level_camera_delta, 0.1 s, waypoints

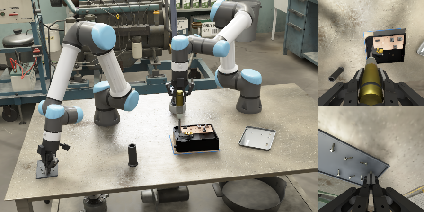R -528 1015 1514, -21 96 -19, 68 0 -73, 2. L 78 783 1742, -1 100 0, 100 1 1, 37. Camera 1045, -1 43 90, 100 3 0

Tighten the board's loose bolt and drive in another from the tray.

R500500500500500500498 L500499502500501500491
